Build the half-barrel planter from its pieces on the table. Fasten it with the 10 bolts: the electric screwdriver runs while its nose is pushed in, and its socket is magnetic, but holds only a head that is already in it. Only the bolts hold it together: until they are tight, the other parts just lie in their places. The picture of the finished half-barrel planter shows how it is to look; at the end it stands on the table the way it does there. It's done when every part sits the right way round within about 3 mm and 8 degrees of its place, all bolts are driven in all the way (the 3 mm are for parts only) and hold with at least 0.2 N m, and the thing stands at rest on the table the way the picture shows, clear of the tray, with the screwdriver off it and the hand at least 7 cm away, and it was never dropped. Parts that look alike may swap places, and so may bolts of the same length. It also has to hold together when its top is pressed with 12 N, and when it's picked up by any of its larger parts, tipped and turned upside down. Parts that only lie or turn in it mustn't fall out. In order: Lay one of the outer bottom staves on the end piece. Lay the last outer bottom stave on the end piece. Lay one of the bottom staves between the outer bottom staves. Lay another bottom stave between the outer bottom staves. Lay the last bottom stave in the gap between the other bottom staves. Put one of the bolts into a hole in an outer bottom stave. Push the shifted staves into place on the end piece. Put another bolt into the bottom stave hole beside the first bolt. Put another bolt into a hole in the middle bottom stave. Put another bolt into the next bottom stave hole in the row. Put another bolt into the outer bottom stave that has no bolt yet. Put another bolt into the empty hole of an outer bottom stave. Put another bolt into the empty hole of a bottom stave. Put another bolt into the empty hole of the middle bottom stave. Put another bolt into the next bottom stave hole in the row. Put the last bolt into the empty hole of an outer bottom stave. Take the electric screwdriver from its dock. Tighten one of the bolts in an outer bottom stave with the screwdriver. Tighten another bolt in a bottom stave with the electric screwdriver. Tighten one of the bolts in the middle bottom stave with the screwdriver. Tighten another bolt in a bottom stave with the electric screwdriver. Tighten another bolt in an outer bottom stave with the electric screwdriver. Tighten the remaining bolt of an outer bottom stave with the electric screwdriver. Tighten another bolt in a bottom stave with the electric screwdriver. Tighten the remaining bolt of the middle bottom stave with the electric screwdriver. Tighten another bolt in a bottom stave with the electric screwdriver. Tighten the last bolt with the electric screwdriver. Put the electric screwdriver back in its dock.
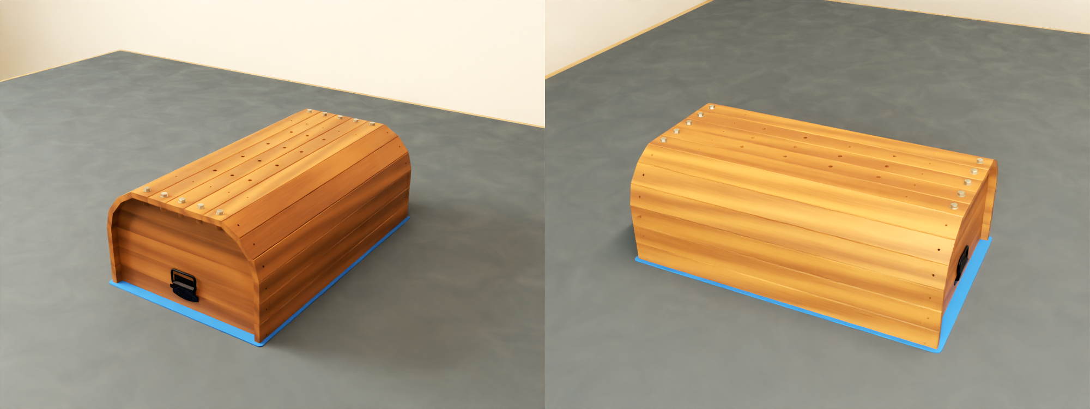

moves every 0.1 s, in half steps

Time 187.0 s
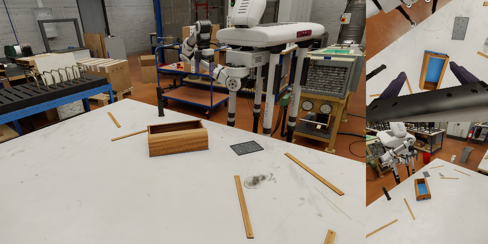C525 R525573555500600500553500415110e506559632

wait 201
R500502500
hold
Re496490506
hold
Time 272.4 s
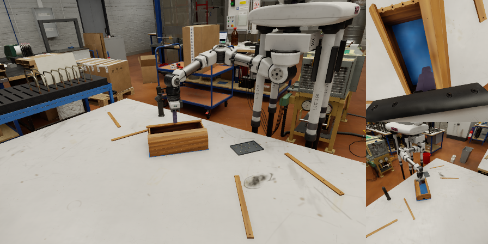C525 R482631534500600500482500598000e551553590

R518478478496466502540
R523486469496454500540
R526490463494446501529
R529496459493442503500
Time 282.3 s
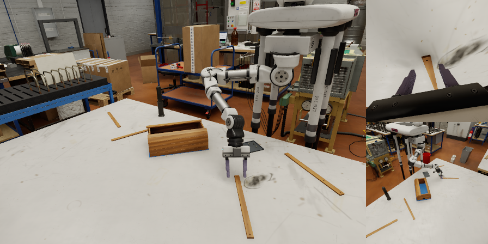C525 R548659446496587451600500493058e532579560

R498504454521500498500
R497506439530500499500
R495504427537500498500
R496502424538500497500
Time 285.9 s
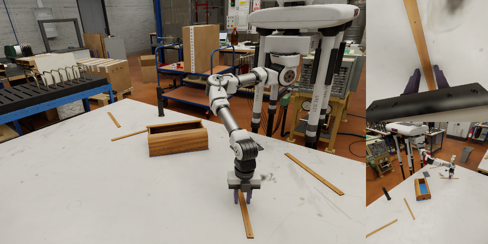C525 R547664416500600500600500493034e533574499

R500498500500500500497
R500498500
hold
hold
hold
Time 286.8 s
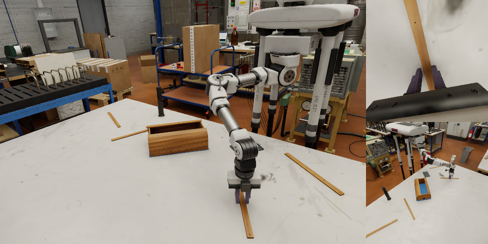C525 R547663416500600500600500493025e533574500

R500500500500500500497
hold
R500500500500500500497
hold
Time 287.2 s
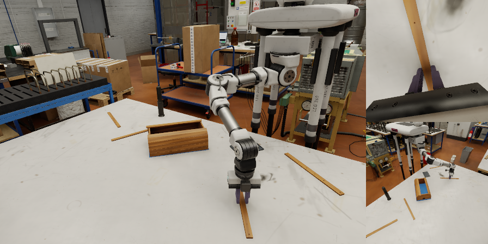C525 R547663416500600500600500493021e533574500

R500500500500500500497
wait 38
R500498500
R501482502
R498468505500502500500
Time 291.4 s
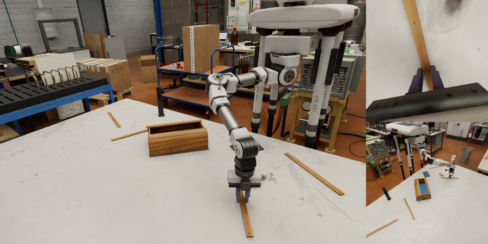C525 R547661416500600501600500493020e533573500

R494460519500506500500
R488464535500512500500
R480464559500518500500
R473464578500526500500
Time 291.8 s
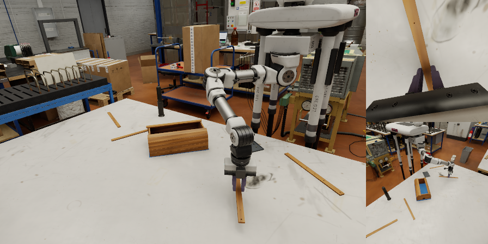C525 R544653425500600500599500483020e530568508

R467464592500530500500e484472595
R466466594502532499500
R465466597502532499500
R466468599500532500500
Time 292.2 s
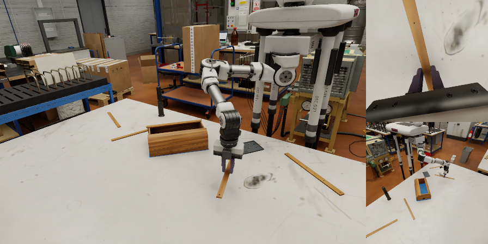C525 R537646445500600500592500461020e528561527

R464468600500532500500
R463470598502534499500
R463472598502534499500
R465474602502534499500
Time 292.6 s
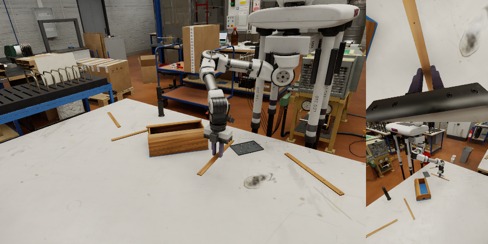C525 R529640465500600500580500440020e531555548

R465474602500532500500
R464474600500532500500
R462476601500534500500
R462476601502534499500
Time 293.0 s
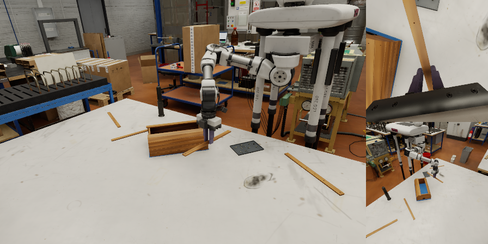C525 R522635486500600500563500423020e538550568

R460476602502532499500
R462478601500532500500
R463480602500534500500
R465480602500534500500
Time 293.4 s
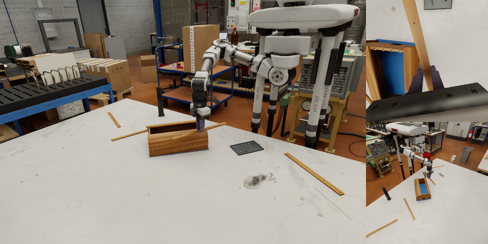C525 R514630506500600500543500410020e549546583

R466482599502532499500
R466484594502532499500
R471488583500528500500
R476494570500522500500
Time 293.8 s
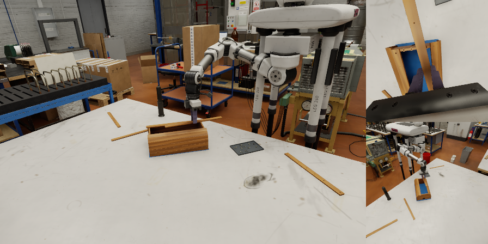C525 R507627525500600500523500403020e559544593

R482500551500516500500
R488502535500512500500
R493502521
R495500513503504501500
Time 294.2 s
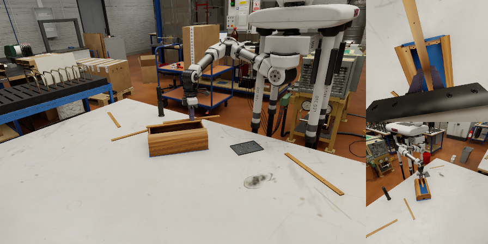C525 R505628531500600500517500401020e562545597

hold
R499500503500502500500
hold
hold
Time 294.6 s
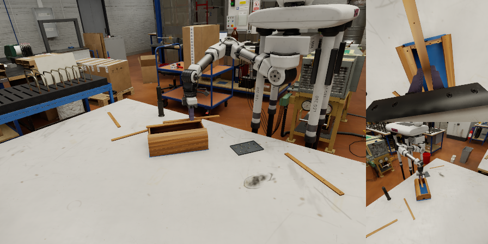C525 R505628532500600500515500401020e563545597

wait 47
R497500499
R484504499
R466510499
R440516496
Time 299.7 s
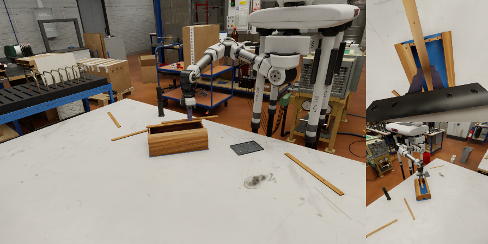C525 R502628532500600500515500401020e561546596

R421520494
R420522495
R429522497
R450518498
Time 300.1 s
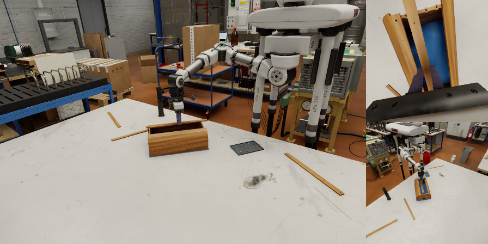C525 R486633531501600500515500401020e551552589

R470516497
R487516500
R496514500
R500508500
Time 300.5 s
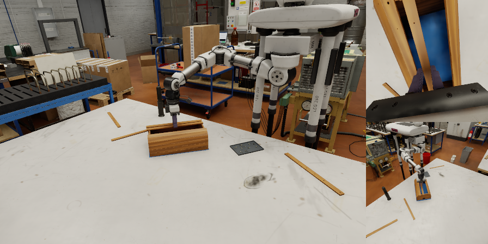C525 R482636530501600500515500401020e549555587

R500504500
R500502500
R500502500500500500507
hold
hold
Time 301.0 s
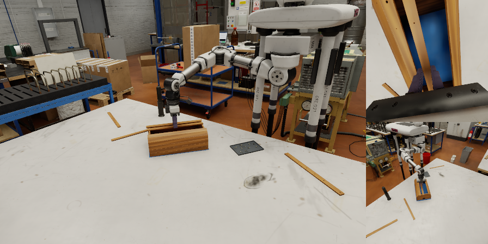C525 R482637530500600500515500401020e549555587

hold
hold
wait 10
R500498500
R500488500
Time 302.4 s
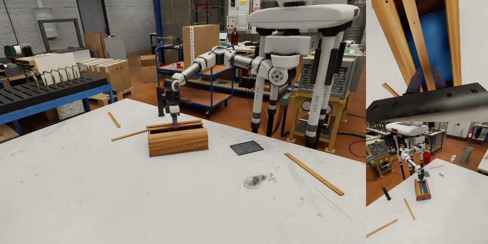C525 R482637530500600500515500401027e549555587

R500476500
R500478500504500500500
R502488499510500502500
R501500497521500503500
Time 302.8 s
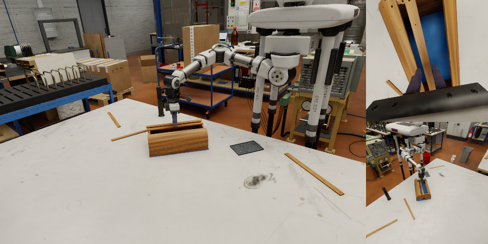C525 R482633530500600505515505401027e549552586

R500504496531500505500
R501502493543500506500
R502502495550500507500
R501500493555500509500
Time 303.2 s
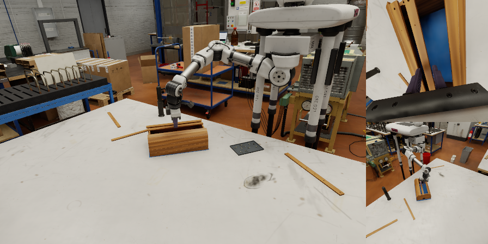C525 R483634529495593535514536408027e542547574

R500500491555500509500e458498414
R500496491553500508500e461518424
R501498493550500507500
R501496493544500508500
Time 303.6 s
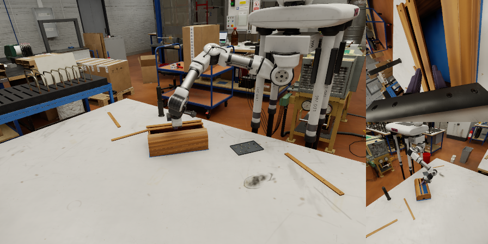C525 R483633528490574567511567427027e534548557

R503496492537500507500
R501500497526500503500
R498506505516500501500
R497514517507500501500
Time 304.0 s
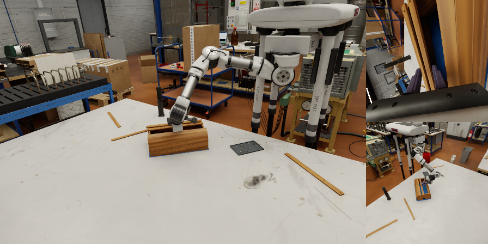C525 R483634528489562578510579439027e531550547

R498518523503500501500
R497516521
R498512514
R497508508
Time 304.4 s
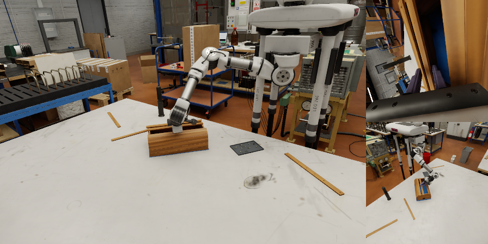C525 R482637532489561578509579439027e531552549

R500504504500500500494
hold
hold
hold
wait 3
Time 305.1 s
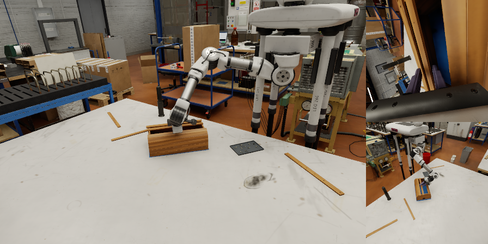C525 R482637532489561578509579439027e531552549

hold
R500502500500500500494
hold
R500500500500500500495
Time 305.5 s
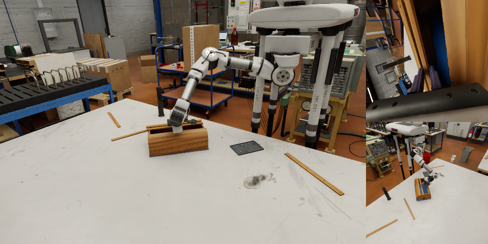C525 R482637532489561578509579439015e531552549

hold
R500502500500500500497
hold
R499506498499498498497
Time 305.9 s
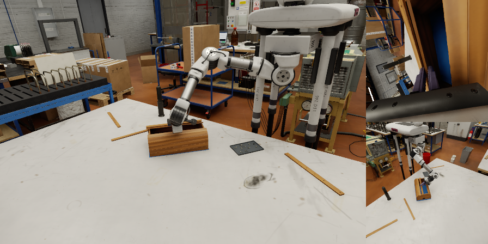C525 R482637532488561579509579440008e531552549

hold
hold
hold
R501506497497500499500
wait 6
R501502497
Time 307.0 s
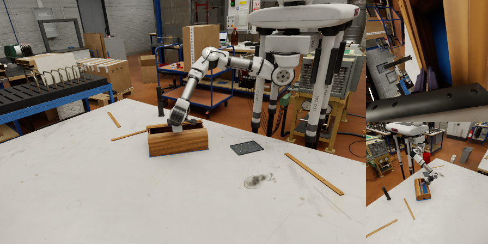C525 R482637532488561579509580440005e531552549

R501486497
R501474497496498497500
R499472498490500498500
R501482497481500498500
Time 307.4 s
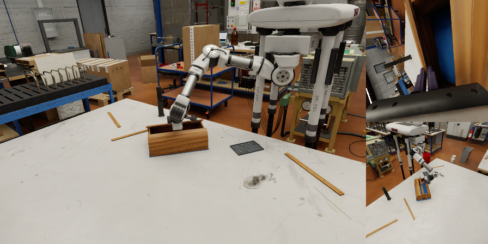C525 R482633531488564576510577437005e533549551

R501492493469500495500
R501496488457500494500
R503498488449502491500
R503498488445500491500e535508585
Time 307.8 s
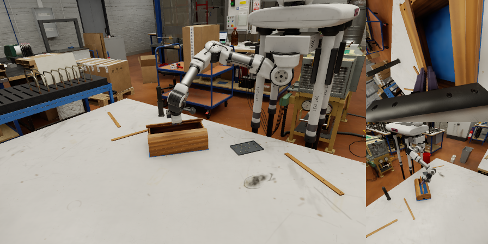C525 R482631529492582556513557419005e537546562

R504498485442500490500
R503494483440500491500
R500492482440500491500
R501496484443500492500
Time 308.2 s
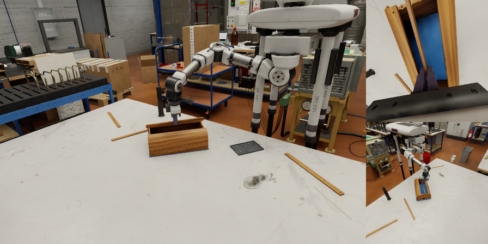C525 R483630526498598518515518403005e545550579

R502502481442500490500
R504508480442500490500
R504512480440500491500
R502512481443502492500
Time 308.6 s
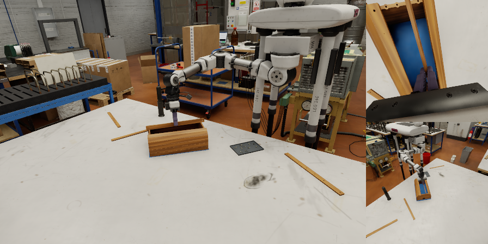C525 R484631522504597477515477404005e551564592

R500512482443502492500
R503512483445500491500
R502510486450500493500
R501506488460500495500
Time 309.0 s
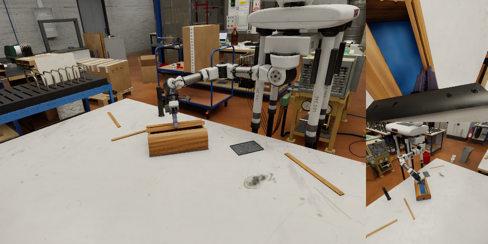C525 R484633519509581442512441420005e557582597

R502506490469500495500
R502506495479500497500
R501510497
R499510498497500499500
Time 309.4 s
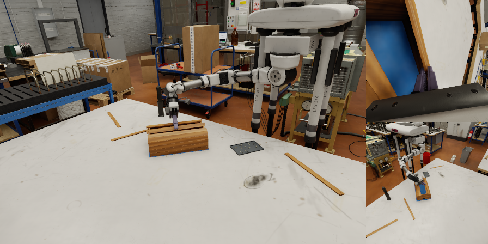C525 R484634518511570429511429431005e559591598

R502510499
R500506500
hold
R500502500500500500515
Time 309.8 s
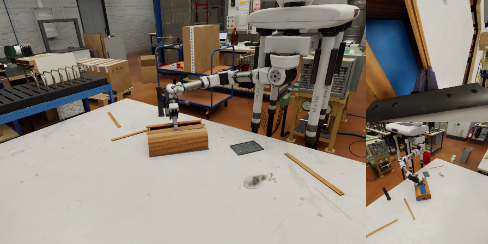C525 R484636518511570429511428431005e559591597

R501502497
hold
R502500495
R501500497499500498514
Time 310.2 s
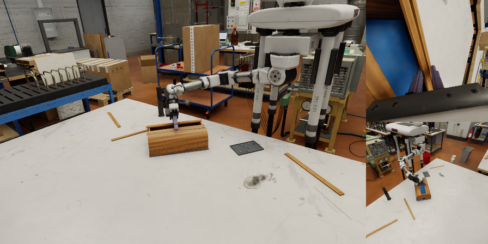C525 R484636517511570429511428431020e559592597

R501500497
R500500500500500500500
hold
R499496503
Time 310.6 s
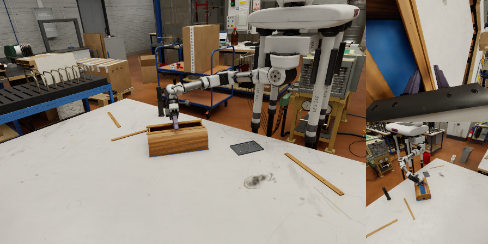C525 R484636517511570429511428431034e559592597

R499488512
R496482520502500499500
R496482520505500502500
R498484514512500503500
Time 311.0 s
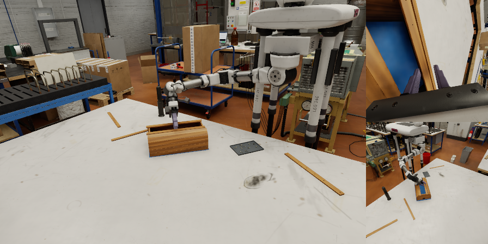C525 R484633520511571430511429430034e559590598

R500490509526500503500
R499496503538500504494
R500498500547500506500
R500498500553500508500
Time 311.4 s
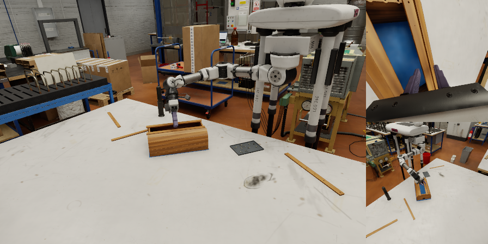C525 R484632521508586449513449415034e556578597

R499496503556500510500e465404466
R499496503555500509494
R499496503548500508500
R499500503538500506494
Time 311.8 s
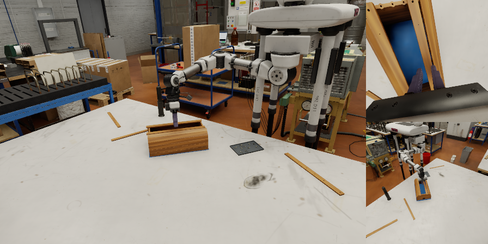C525 R484631521502599485515484402022e550560589

R501502506529500504500
R502506513521500501494
R502518523512500501500
R502528528504500500497
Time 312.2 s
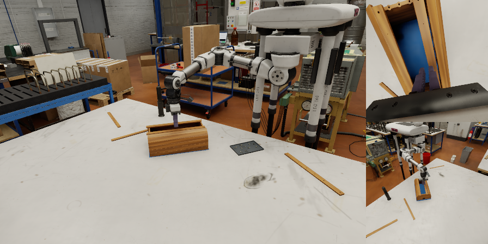C525 R484633524500600500515500401010e547556585

R502532517
R501528502500500500497
R502516490
R502504486
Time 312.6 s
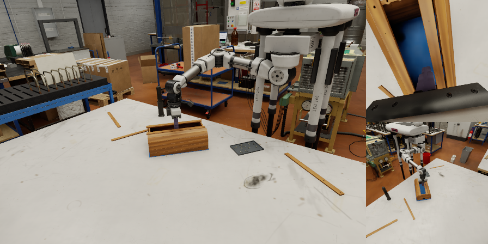C525 R484638525501600501515501401000e547558586

R501500488
R501500493
hold
hold
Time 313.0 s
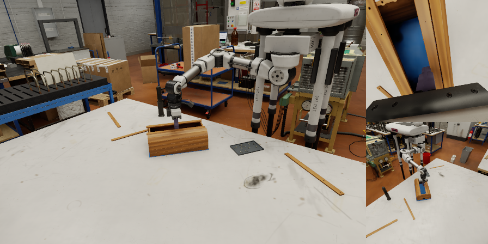C525 R484638523500600501515501401000e547558585

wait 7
R499500498
hold
R500500496
hold
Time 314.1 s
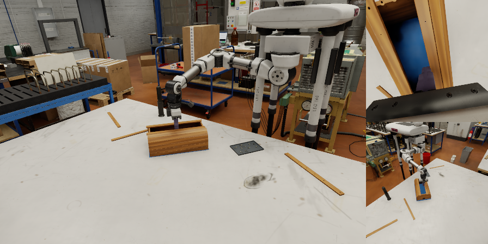C525 R484638523500600501515501401000e546558585

hold
R501500497
hold
hold
R500500500
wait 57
R500498500
R499490503
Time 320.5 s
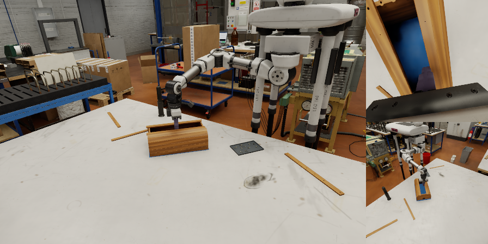C525 R484638523500600501515501401000e546558585

R500480504
R500472504
R500470504
R499476503
